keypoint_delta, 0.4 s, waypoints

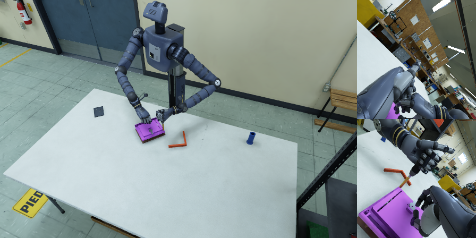R -226 1183 1120, 14 97 -18, 64 -23 -73, 1, tips 18 35 107, 18 59 108, 6 43 74, -10 40 66, -21 39 60. L -176 1054 1106, -99 -6 15, 15 2 99, 0, tips 65 -95 80, 22 -32 66, 5 -29 63, -12 -30 65, -28 -40 72. Base. Camera 2042, 0 71 70, 100 0 0

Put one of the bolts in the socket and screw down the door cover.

R500500500503499497497501504t500500500i500500500m500500500r500500500l500500500 L499499503499502500499502500t498499500i500497496m501496495r500499496l500500497 B500500500
